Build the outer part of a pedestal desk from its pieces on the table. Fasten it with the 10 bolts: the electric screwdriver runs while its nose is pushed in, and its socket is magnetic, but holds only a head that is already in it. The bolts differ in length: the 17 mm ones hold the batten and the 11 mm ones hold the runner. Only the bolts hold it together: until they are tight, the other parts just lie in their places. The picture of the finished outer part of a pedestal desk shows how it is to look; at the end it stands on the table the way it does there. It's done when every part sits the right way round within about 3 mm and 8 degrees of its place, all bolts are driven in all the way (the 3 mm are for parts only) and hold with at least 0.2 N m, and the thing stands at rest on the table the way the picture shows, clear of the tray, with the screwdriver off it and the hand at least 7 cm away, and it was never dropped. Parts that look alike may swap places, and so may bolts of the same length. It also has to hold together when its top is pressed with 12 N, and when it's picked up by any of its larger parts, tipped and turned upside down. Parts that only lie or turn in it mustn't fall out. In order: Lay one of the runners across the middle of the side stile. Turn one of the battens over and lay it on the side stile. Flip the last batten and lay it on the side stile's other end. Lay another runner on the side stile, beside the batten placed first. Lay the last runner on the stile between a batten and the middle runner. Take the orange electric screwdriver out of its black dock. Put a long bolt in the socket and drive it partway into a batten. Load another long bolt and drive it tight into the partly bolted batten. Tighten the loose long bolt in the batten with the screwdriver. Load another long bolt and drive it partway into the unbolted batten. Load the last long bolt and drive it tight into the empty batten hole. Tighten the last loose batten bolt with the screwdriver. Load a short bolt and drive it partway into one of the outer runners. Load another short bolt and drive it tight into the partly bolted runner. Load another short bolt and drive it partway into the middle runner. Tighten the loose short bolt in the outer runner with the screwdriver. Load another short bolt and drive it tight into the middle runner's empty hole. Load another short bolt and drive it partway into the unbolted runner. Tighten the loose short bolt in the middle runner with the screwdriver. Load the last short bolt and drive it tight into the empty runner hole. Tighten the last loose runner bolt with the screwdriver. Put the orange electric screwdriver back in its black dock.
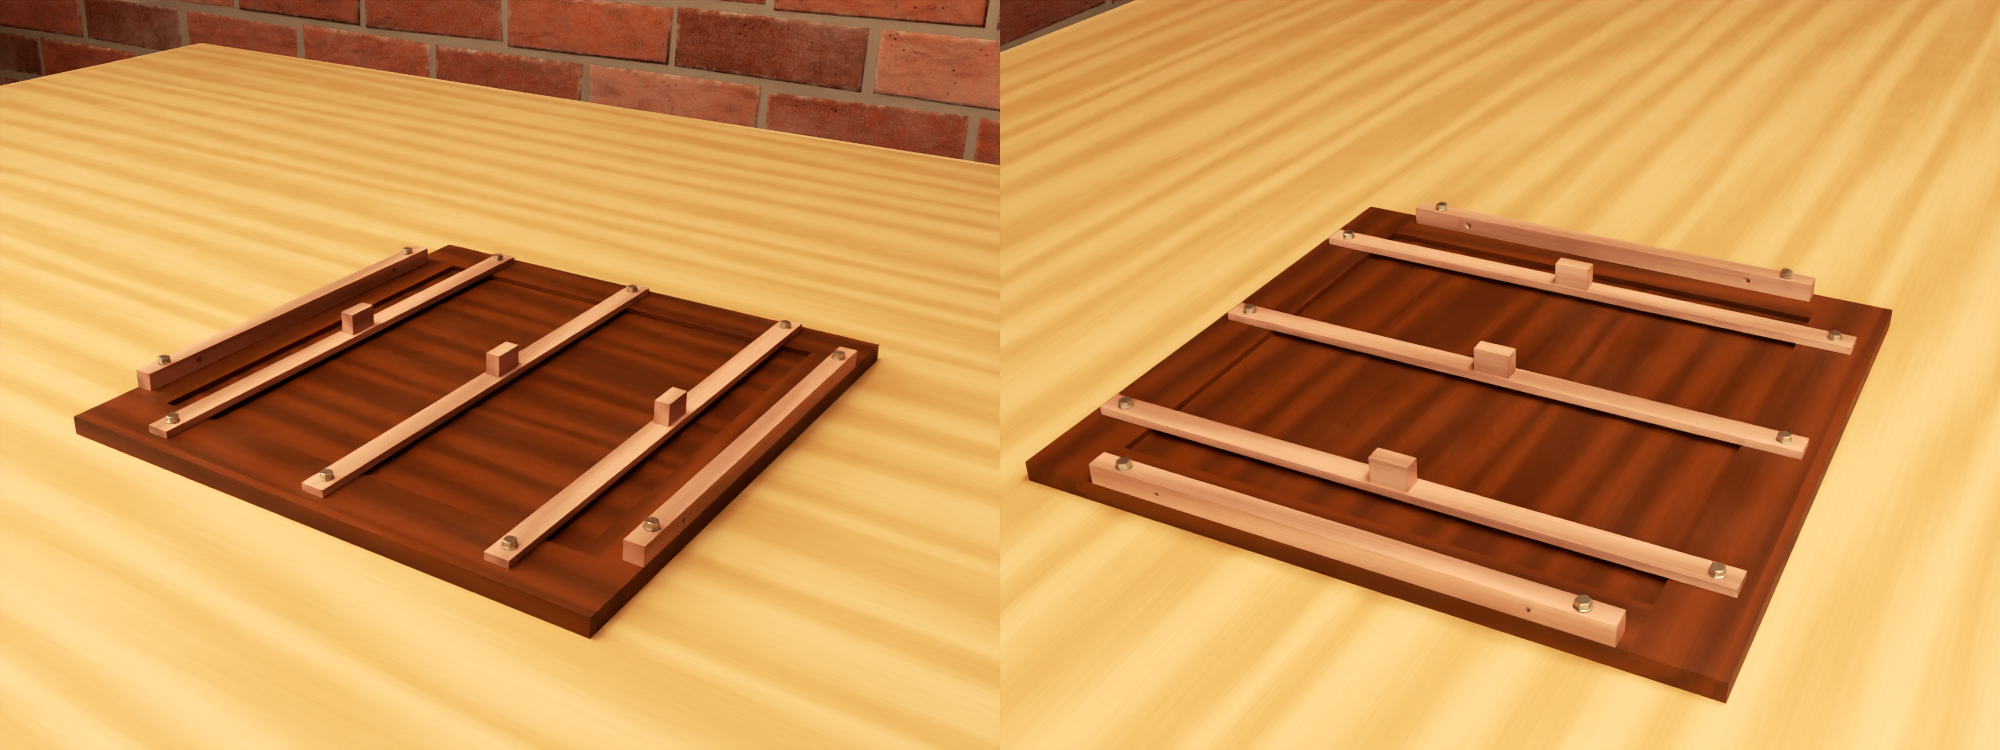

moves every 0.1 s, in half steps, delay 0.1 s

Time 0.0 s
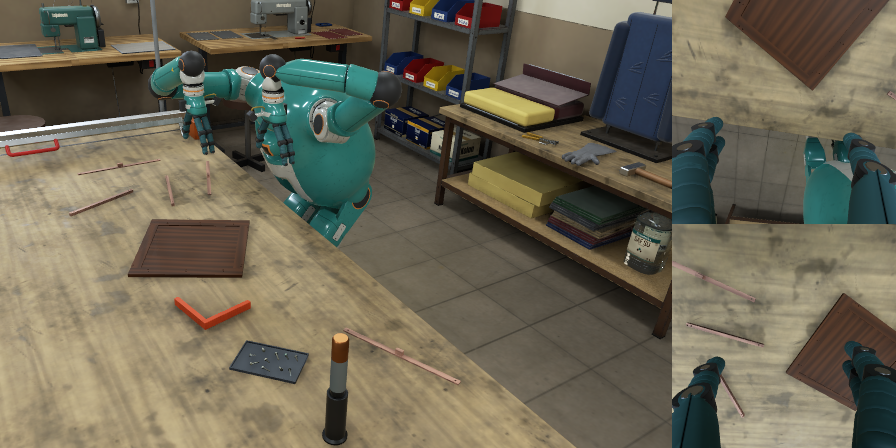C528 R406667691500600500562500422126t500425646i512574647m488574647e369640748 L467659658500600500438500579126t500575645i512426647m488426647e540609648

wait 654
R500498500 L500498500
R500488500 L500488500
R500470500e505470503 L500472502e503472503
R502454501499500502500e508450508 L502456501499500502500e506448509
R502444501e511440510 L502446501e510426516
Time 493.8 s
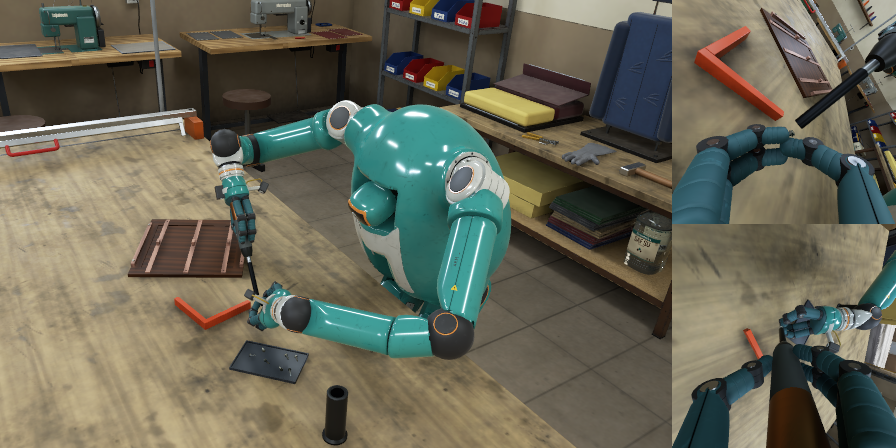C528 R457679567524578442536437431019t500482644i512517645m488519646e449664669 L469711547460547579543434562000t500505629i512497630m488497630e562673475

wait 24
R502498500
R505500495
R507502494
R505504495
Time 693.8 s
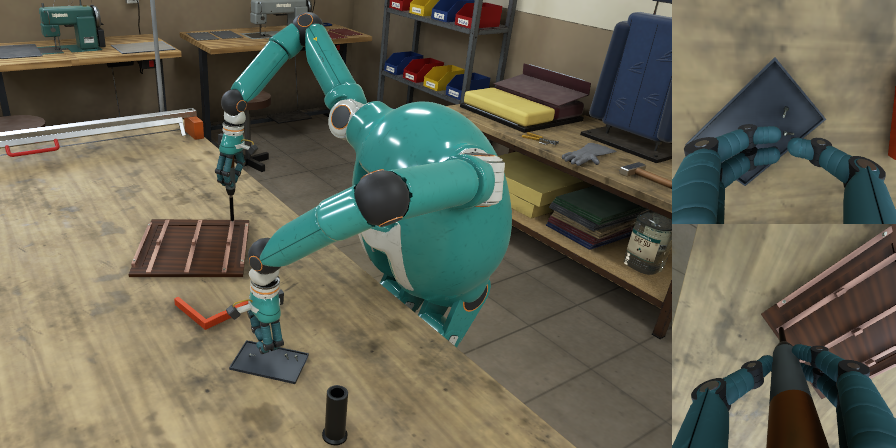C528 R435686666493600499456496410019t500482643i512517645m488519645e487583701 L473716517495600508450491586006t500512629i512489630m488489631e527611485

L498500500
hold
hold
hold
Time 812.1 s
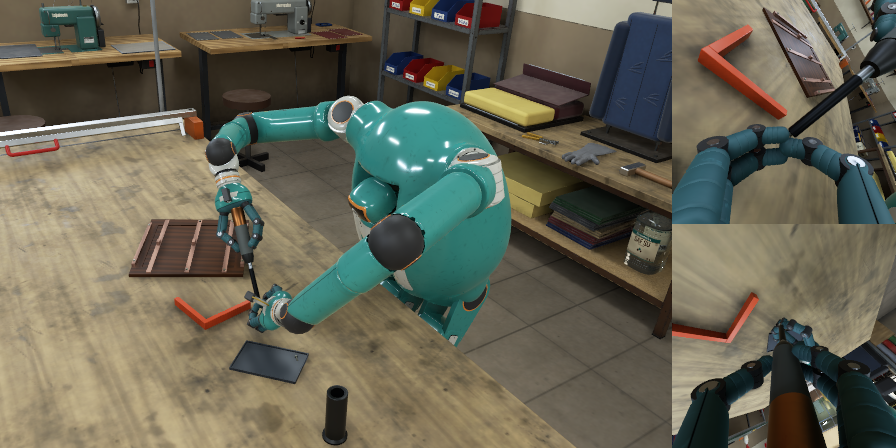C528 R458682565530574440592462499019t500482643i512517645m488519645e447649674 L469713546459547578543435562000t500504629i512497630m488497630e534627477

R500500500
R500502502
R499504502501502498500
R499504502503506495500
R500504502506514490500
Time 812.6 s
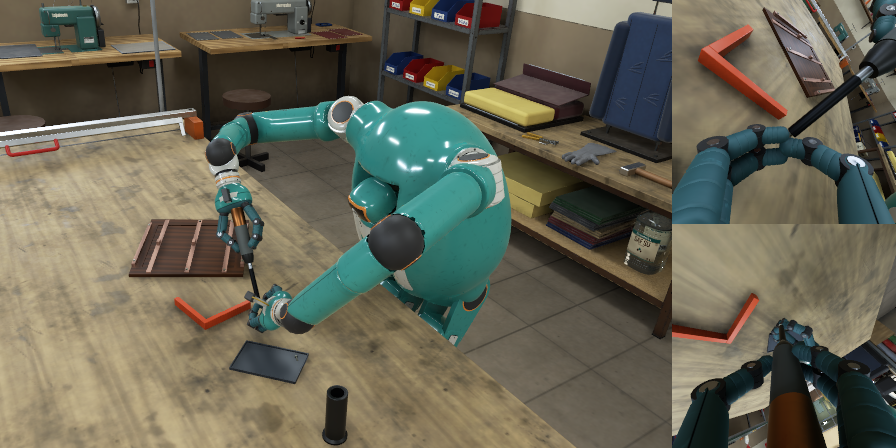C528 R458682565530574440592461498019t500482643i512517645m488519645e447649674 L469713546459547578543435562000t500504629i512496630m488497630e534627477

R502500500509524485500
R503498497511534479500e498488500
R503498497513538476500
R504498499512540474500
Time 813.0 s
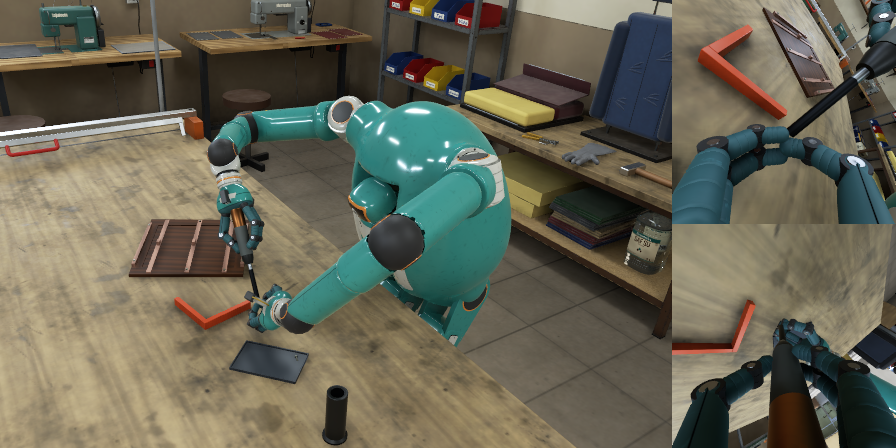C528 R458683565528574439585452480019t500481643i512517645m488519645e447648674 L469713546459547578543435562000t500504629i512496631m488497630e534627477

R504500501514540474500
R502500501514540472500m500477490
R502500501512540472500
R502500500512540474500
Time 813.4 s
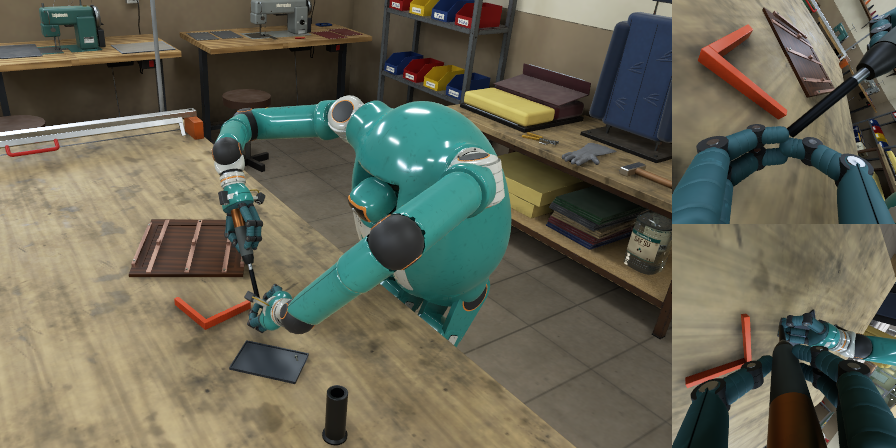C528 R458683565524576439560440448019t500481643i512516645m488519645e447646675 L469713546459547578543435562000t500504629i512496631m488497630e534627477

R501498498514540474500 Li500503498m500503499
R501498498514540472500 Lt500497498i500504498
R503498497514542472500 Lm500504498
R504496499514540474500 Lt500496498
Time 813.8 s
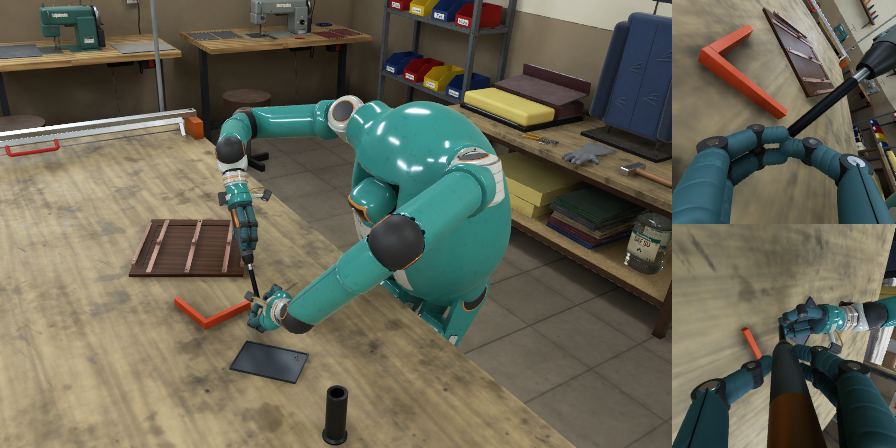C528 R458683565521578440533437430019t500481643i512516645m488519645e446645674 L469713546459547578543435562000t500504629i512496631m488497630e534627477

R504496501512540474500
R502498500512540474500
R500500498514540472500 Lt500498498m500503499
R500500498511532479500 Lt500498499i500503498m500502499
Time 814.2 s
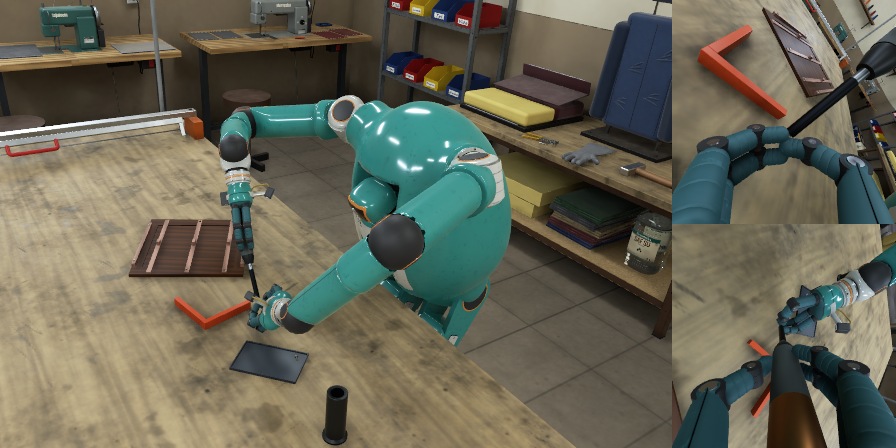C528 R459682565518580443497442418019t500481643i512516645m488519645e446644673 L469713546459547578543435562000t500504629i512496631m488497630e534627477

Lt500498498m500503499
R502498500500502498500
R500498500500500498500
R500500500 Lt500498499m500502499
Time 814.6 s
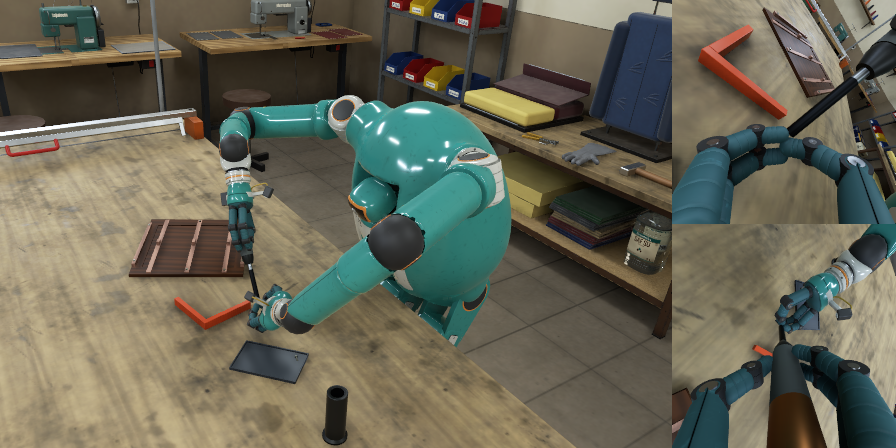C528 R459682565517581444480447417019t500481643i512516645m488519645e445644671 L469713546459547578543435562000t500505629i512496631m488497630e534627477

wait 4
L498500500
L500502500
Rm500476490 L501506498
L502512493i500502499
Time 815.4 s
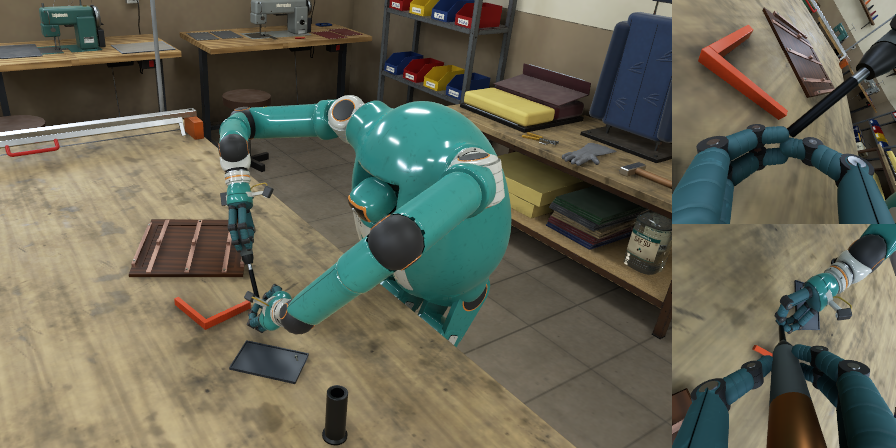C528 R459683565517581444480448417019t500481643i512516645m488519645e445644671 L469713546459547578543435562000t500505629i512496631m488497630e534628477

L504514491t500499500i500501500m500500499
L504512491
L503508495t500498499i500502499m500502499
L503506497t500500499i500500499m500501500
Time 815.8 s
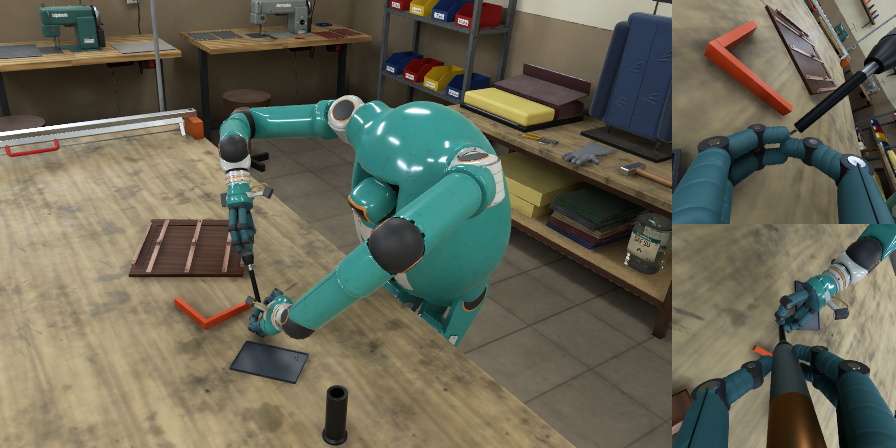C528 R459683565518581444480448417019t500481643i512516645m488519646e445644671 L469715545459547578543435562000t500505629i512497631m488497630e534629477

hold
L501502498i500499500m500500499
Lt500499500
Li500501500
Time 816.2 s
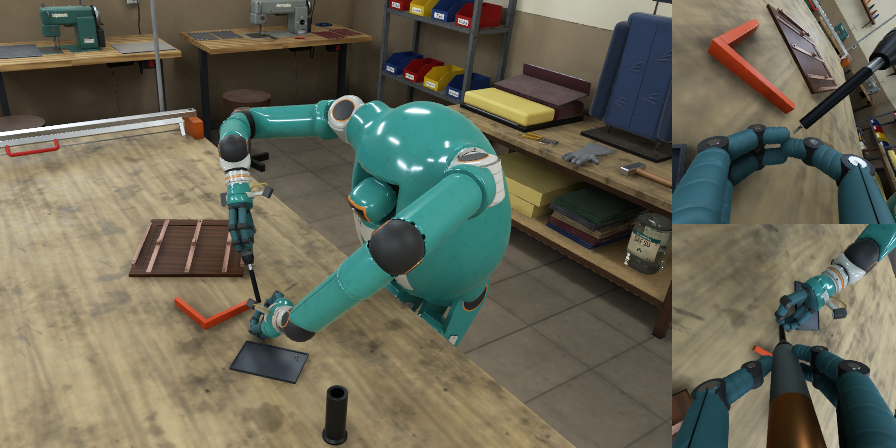C528 R459682565518581444480447417019t500481643i512516645m488519646e445644671 L470716544459547578543435562000t500505629i512497630m488496630e534630477

Lm500501500
Li500501500
Li500499500
Li500499500
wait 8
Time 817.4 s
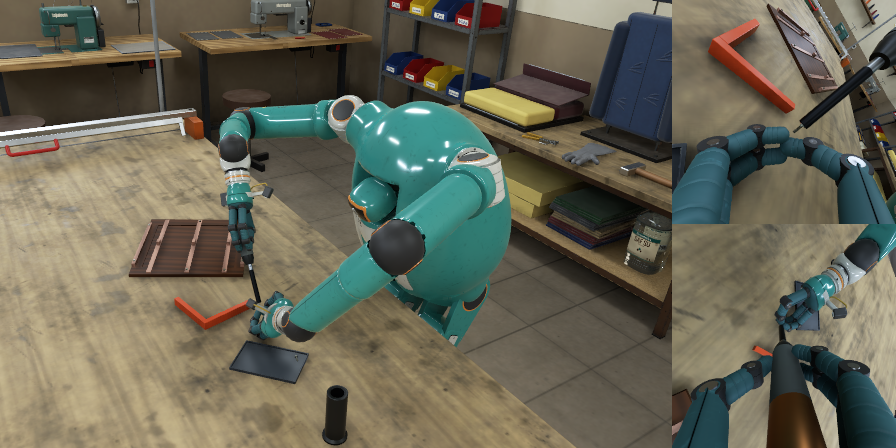C528 R459683565518581444480448417019t500481643i512516645m488519646e445644671 L470716544459547578543435562000t500505629i512497630m488496631e534630477

hold
hold
hold
hold
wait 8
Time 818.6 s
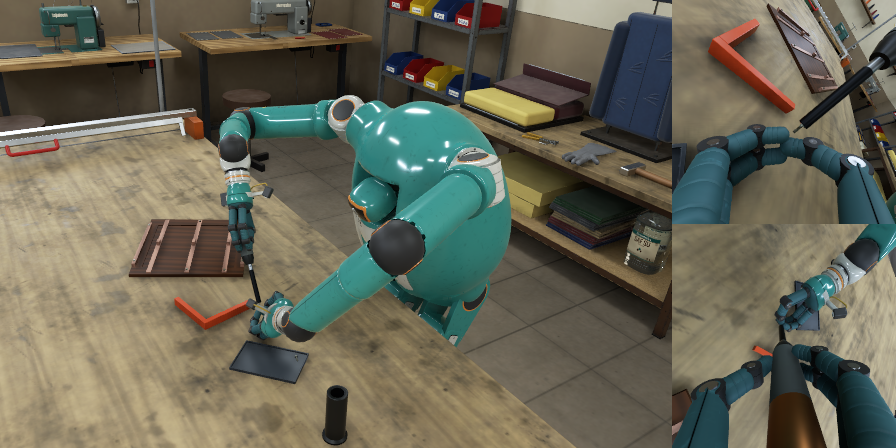C528 R459683565518581444480448417019t500481643i512516645m488519646e445644671 L470716544459547578543435562000t500505629i512497630m488496631e534630477

hold
hold
hold
Rm500476489
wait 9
Ri500479491
hold
hold
hold
hold
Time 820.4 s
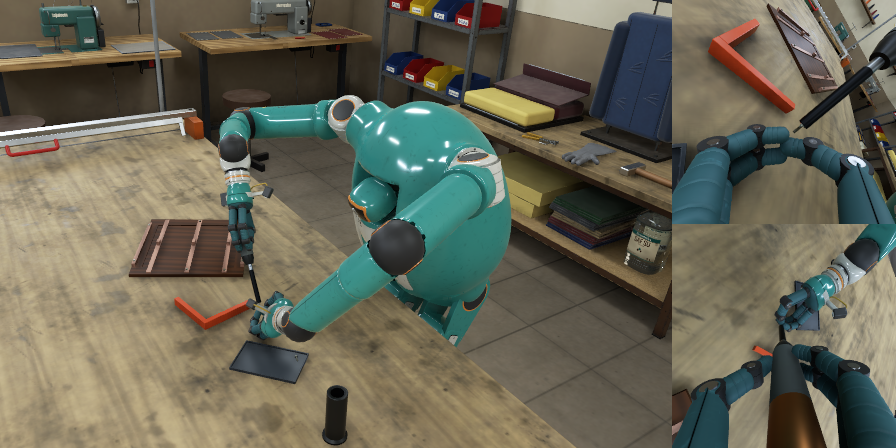C528 R459683565518581444480448417019t500481643i512516645m488519646e445644671 L470716544459547578543435562000t500505629i512497630m488496631e534630477

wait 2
R499496502 L500498500500498500500
R492492508502500501500 L503484497497486497500
R483488513503498503500e500480506 L504470493494474493500
R477486514505498503500 L508466490491470490500e546478470
R473490515507498502500 L510470491491468490500
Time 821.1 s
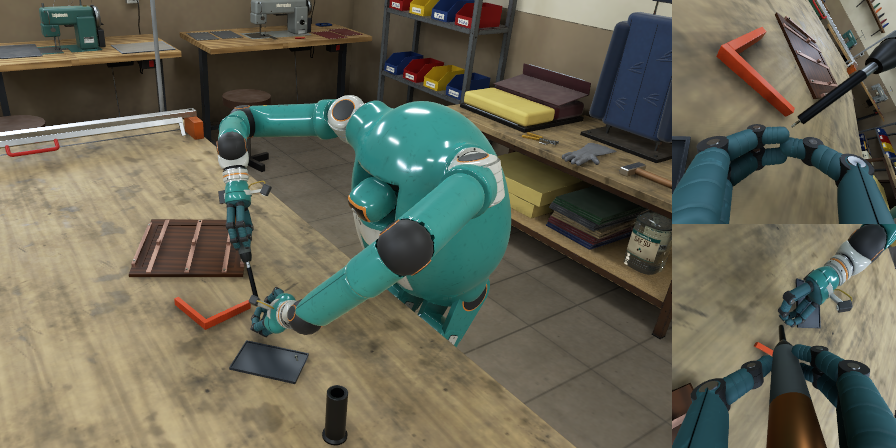C528 R456681567517582446481449416019t500481643i512516645m488519646e445641673 L470712543451551571532435569000t500505629i512497630m488496631e541627472

R471492516507498504500 L511470493491468490500
R470490514505498505500 L511468493491468488500
R469490516507498504500 L512468489490466486500e569562481
R456494521512498505500 L514466482489450482500e549550492
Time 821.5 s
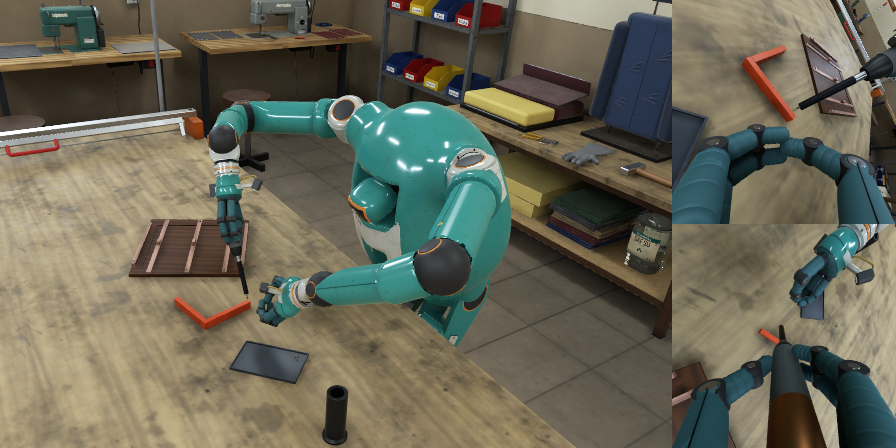C528 R450679570516585450484452414019t500481643i512516645m488519646e445639673 L472706541441561554508439579000t500505629i512497630m488496631e558638465

R442496525515496509500 L515460478488436478500
R437498528515494511500 L515458476489428474500
R430500532517494510500 L514464474492420469500t500501500i500498500m500499500e443508520
R422496534517496512500 L514470472495412464500t500503500i500497500m500497500
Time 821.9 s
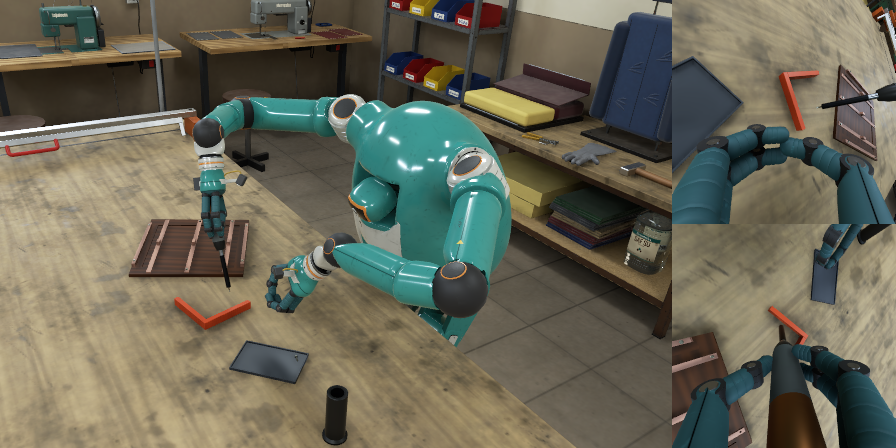C528 R437679576512591460490461408019t500481643i512516645m488519646e444635672 L476697535437575518459448575000t500505629i512497630m488496631e556643467

R414494534520496514500 L515482469500404461500t500506500i500494500m500494500
R408492535520494514500 L518494467506400459500t500503500i500496500m500496500e418498543
R405490534522492513500 L520510464515398459500t500504500i500495500m500495500
R403490534522494515500 L518522465521396462500t500503500
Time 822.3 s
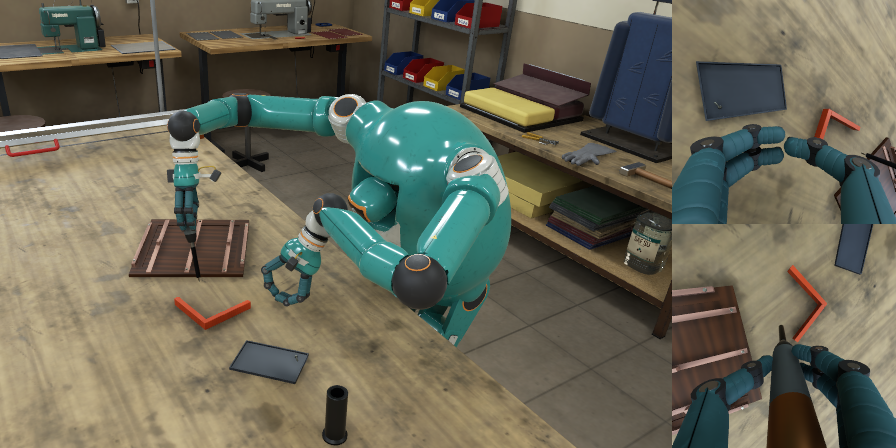C528 R420678583505596472496472404019t500481643i512516645m488519646e443633668 L480694528457589485413464532000t500509629i512492630m488492631e543643473

R407492533520494516500 L517540463529398466500
R412494534520494516500 L515552461532400471500
R423500530518494514500 L515562461534406479500
R437504522513496511500 L514568466532416486500
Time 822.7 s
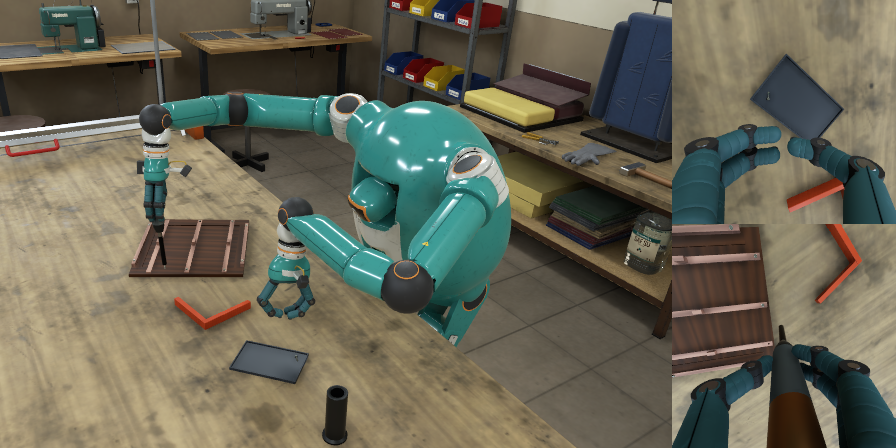C528 R399677591496599488503488401019t500481643i512516645m488519646e440630661 L484703520495599487412490454006t500512629i512489630m488489631e541650476

R460508514508498508500 L512560474523438492500
R483508506 L506542482514460497500
R494504501 L502520491508480500500
R498500500500500502500
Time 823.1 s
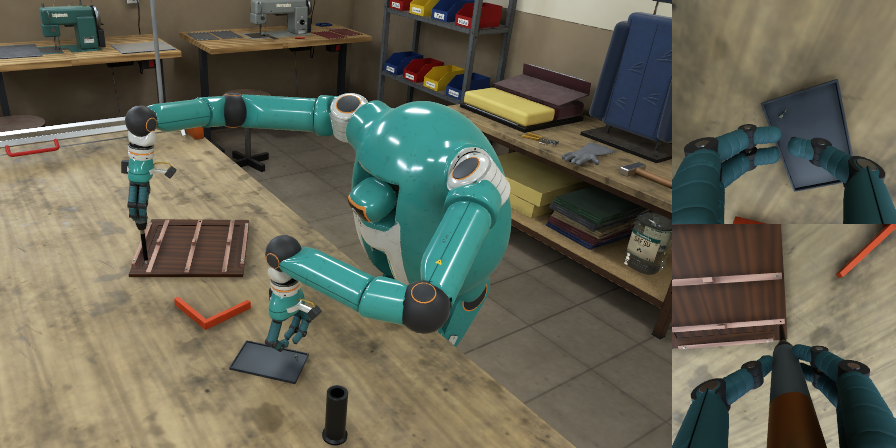C528 R389679594491599494505495400019t500481643i512516645m488519646e440630657 L487715514505600507445508417006t500512629i512489630m488489631e550660475

L500500500
hold
hold
hold
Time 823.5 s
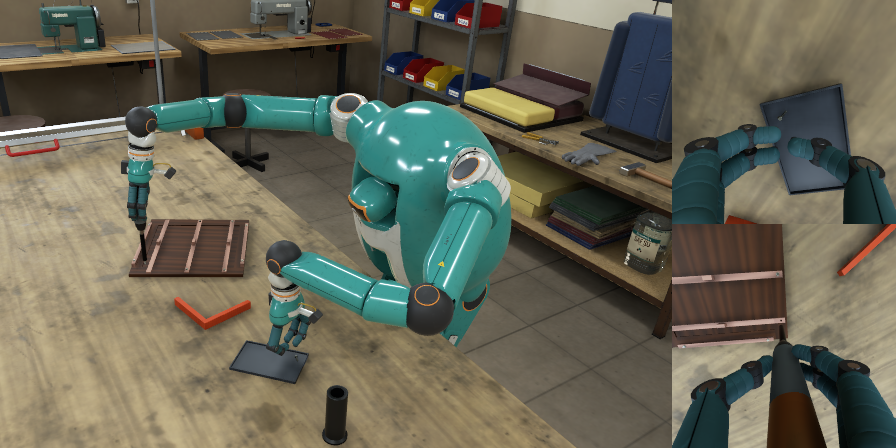C528 R389679594491599494505495400019t500481643i512516645m488519646e440630657 L487716514504600508446509416006t500512629i512489630m488489631e551660475

hold
hold
hold
hold
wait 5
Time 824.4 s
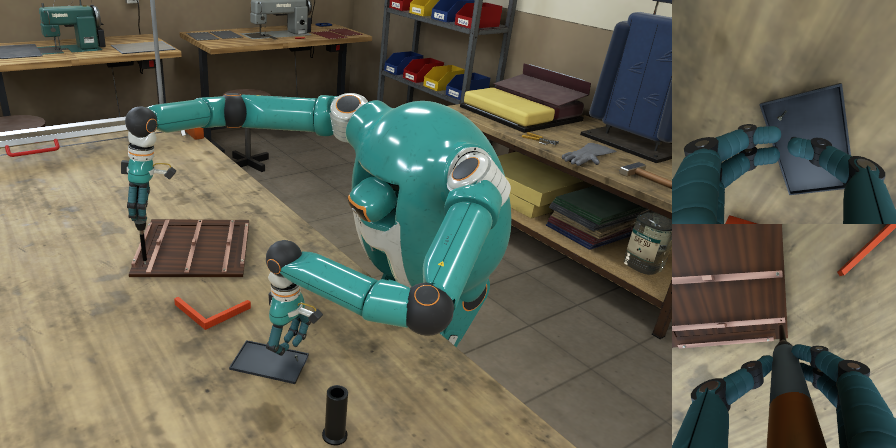C528 R389679594491599494505495400019t500481643i512516645m488519646e440630657 L487716514504600507446509417006t500512629i512489630m488489631e550660475

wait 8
R504502501
R513510501
R515514500
R510512498
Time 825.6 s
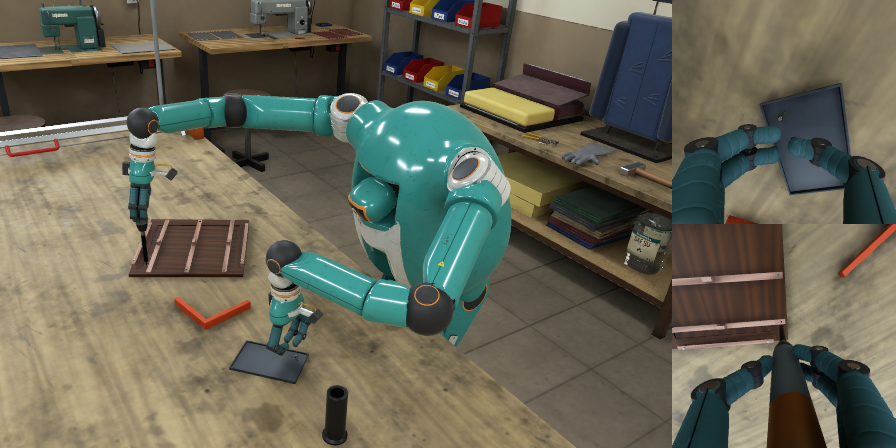C528 R390680595490599494505495400019t500481643i512516645m488519646e440631658 L487716514504600507446509417006t500512629i512489630m488489631e550660475

R503508497
R501504498
hold
R500498500
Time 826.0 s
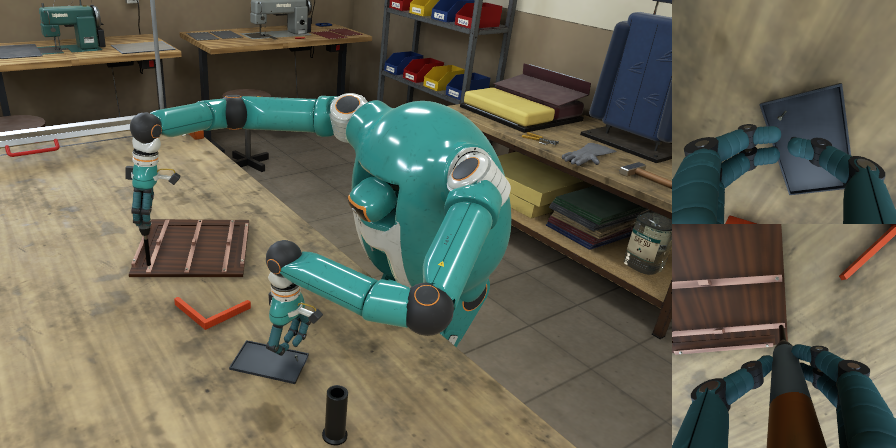C528 R392682594490599494505495400019t500481643i512516645m488519646e440632658 L487716514504600507446509417006t500512629i512489630m488489631e550660475

hold
hold
hold
hold
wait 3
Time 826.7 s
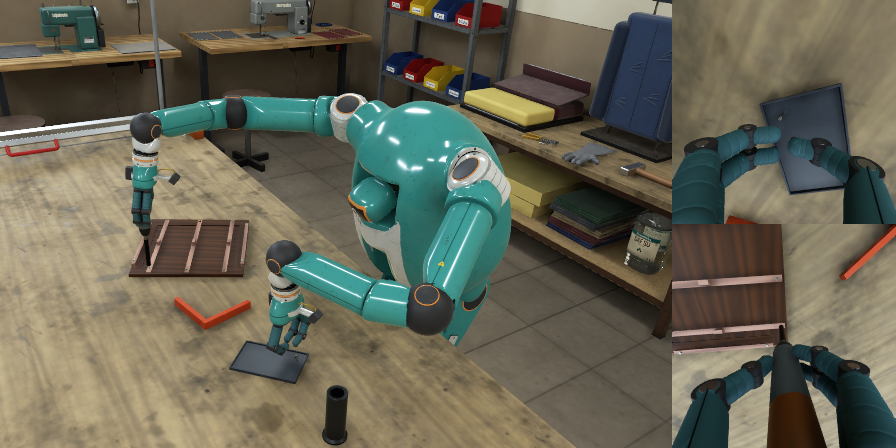C528 R392682594491599494505495400019t500481643i512516645m488519646e440632658 L487716514504600507446509417006t500512629i512489630m488489631e550660475

hold
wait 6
R500500498
hold
R500500500
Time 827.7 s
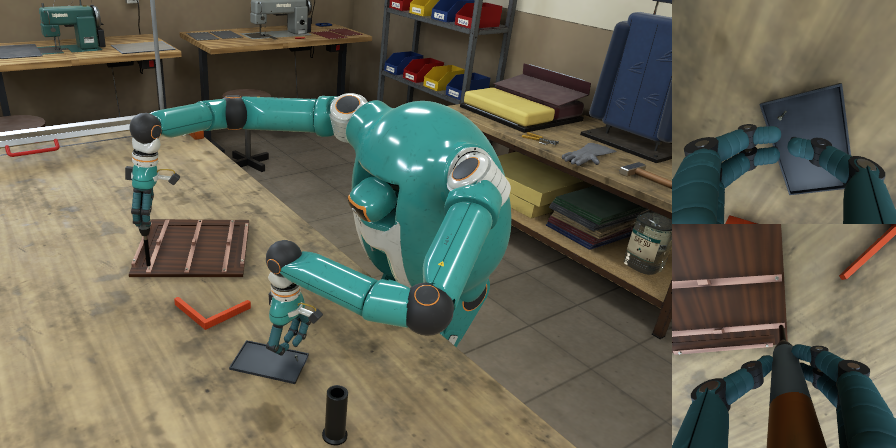C528 R391683594491599494505495400019t500481643i512516645m488519646e440632658 L487716514504600507446509417006t500512629i512489630m488489631e550660475

R500502502
R500504502
R500502500
hold
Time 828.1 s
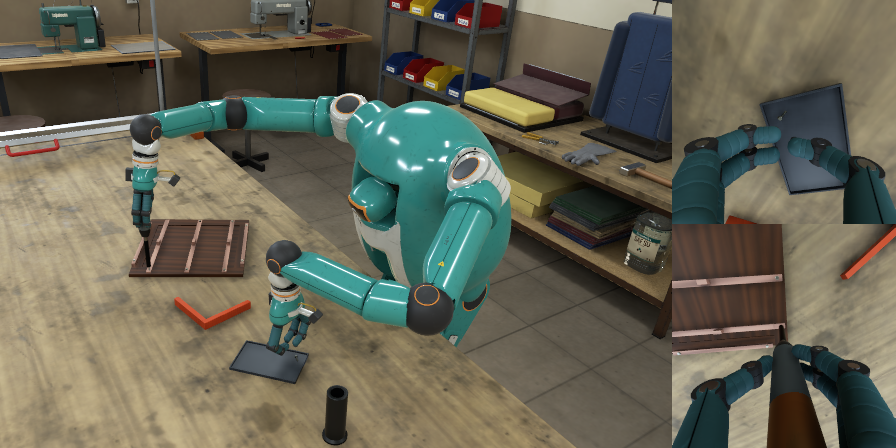C528 R391683594491599494505495400019t500481643i512516645m488519646e440632658 L487716514504600507446509417006t500512629i512489630m488489631e550660475

hold
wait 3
R500500500
R502502500
R502504500e500496500
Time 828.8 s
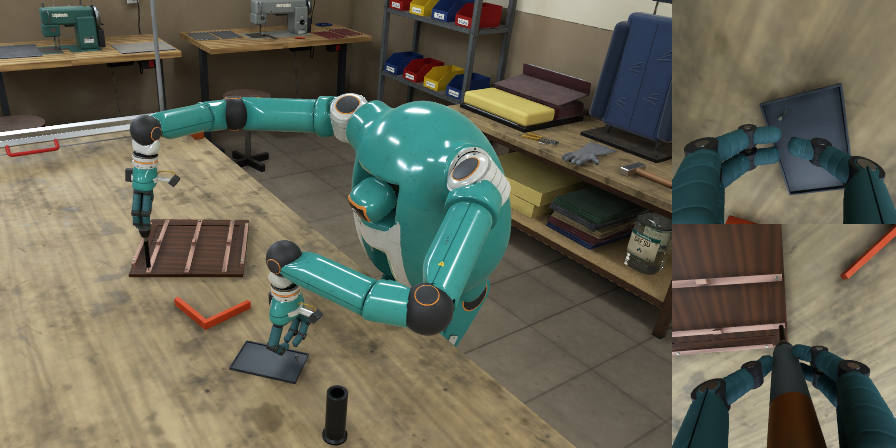C528 R391684594491599494505495400019t500481643i512516645m488519646e440633658 L487716514504600507446509417006t500512629i512489630m488489631e550660475

R502504500
R500504500
hold
hold
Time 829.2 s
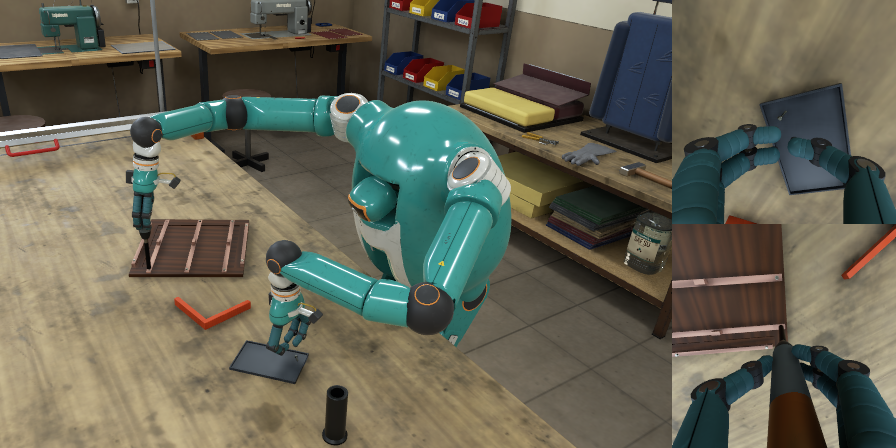C528 R392685594490599494505495400019t500481643i512516645m488519646e440632658 L487716514504600507446509417006t500512629i512489630m488489631e551659475

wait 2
L500500500
hold
R498500499
R494500500
R496500499 L500500500
R501500498
R503498497
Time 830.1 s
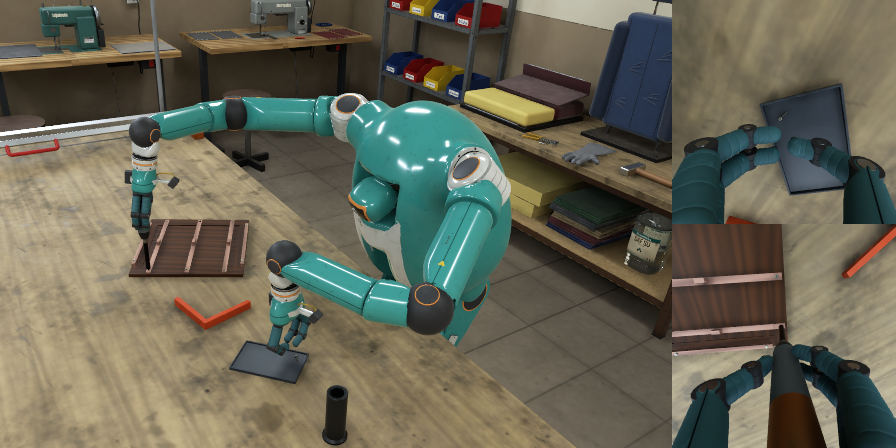C528 R391685594491599494505495400019t500481643i512516645m488519646e440632658 L487716514504600507446509417006t500512629i512489630m488489631e551659475

R504498501
R503498503
R499500504
R497500503
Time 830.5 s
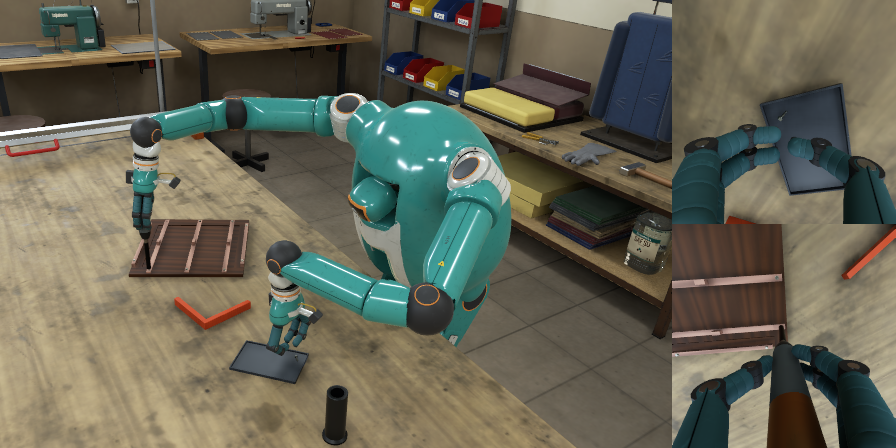C528 R392685594490599495505495400019t500481643i512516645m488519646e440632658 L487716514504600507446509417006t500512629i512489630m488489631e551660475

R496500499
hold
R501498496
R501500498
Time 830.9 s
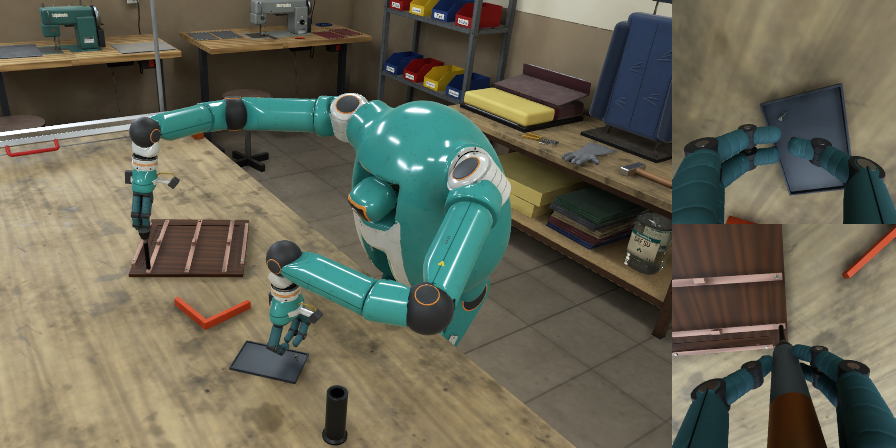C528 R391685594491599494505495400019t500481643i512516645m488519646e440632658 L487716514504600507446509417006t500512629i512489630m488489631e551659475

hold
hold
hold
R500500500
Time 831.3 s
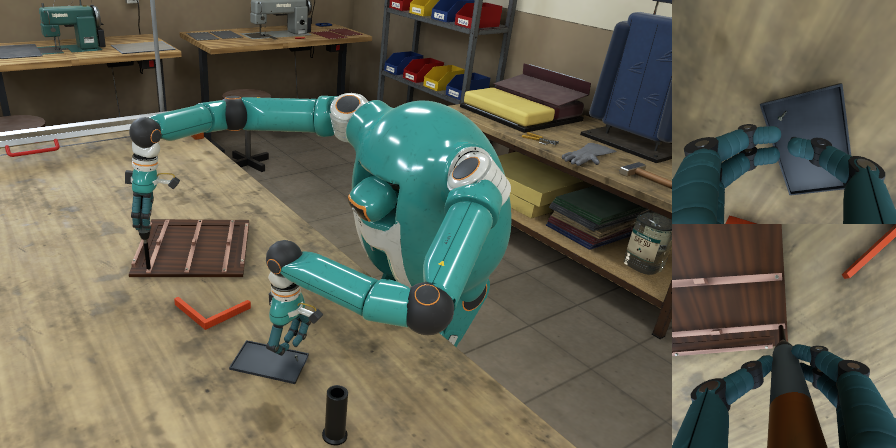C528 R391685594491599495505495400019t500481643i512516645m488519646e440632658 L487716514504600507446509417006t500512629i512489630m488489631e551659475

hold
hold
Re502540493
hold
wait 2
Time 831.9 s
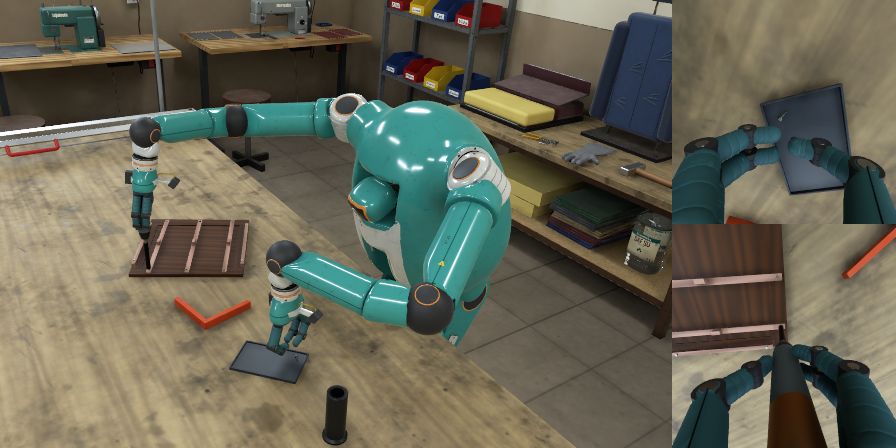C528 R391685594491599495505495400019t500481643i512516645m488519646e440637657 L487716514504600507446509417006t500512629i512489630m488489631e551659475

R500504500
R500508500
R500514500
R500520500
R500520500
R500520500
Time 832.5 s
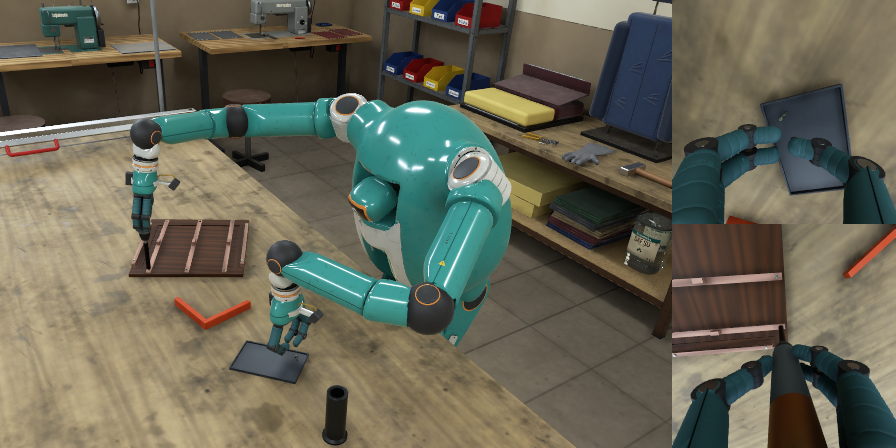C528 R391686594490599494505495400019t500481643i512516645m488519645e440638657 L487716514504600507446508417006t500512629i512489630m488489631e551659475

R500522500
hold
Rt500527486m500478491
hold
